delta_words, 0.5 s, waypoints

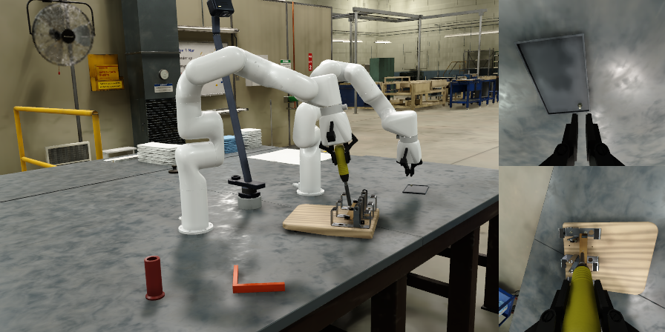R 302 283 1553, 17 98 -9, -92 19 34, 33. L 720 455 2077, 12 97 19, -84 -1 55, 11. Camera 538, -1 19 98, 100 4 0

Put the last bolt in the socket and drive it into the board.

R right 3 down 10 near 1 tipaway 0 close 33 L right 32 down 21 away 38 tipaway 1 cw 1 tipright 1
